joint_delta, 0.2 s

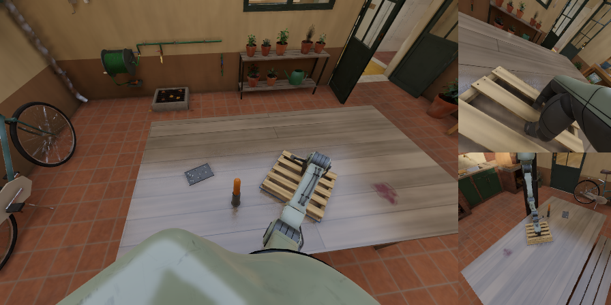R joints -15 28 75 2 -66 2, 741 202 57, -1 4 -100, 97 23 0, 18, tips 19 29 149, 20 79 150, 9 54 77, -14 51 69. Torso joints 629. Base. Head 50 50. Camera 80 59 845, 41 49 -77, 76 -64 0

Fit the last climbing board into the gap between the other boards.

R500500499500500500502t500498500i500502500m500500500r500499500 B500500500 E499500
